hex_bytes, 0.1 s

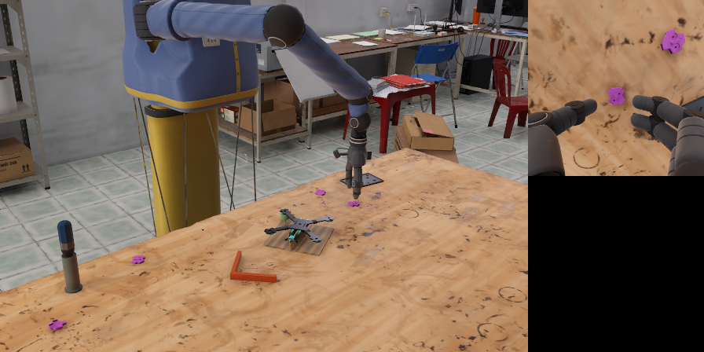R 328 835 1895, -1 100 1, 2 -1 100, 52, tips 0 -41 169, 15 33 161, -15 34 161. Base. Camera 893, 0 38 93, 100 0 0

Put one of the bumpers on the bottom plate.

800801814800800747B6680080B83B80080080080080E7FF800800800
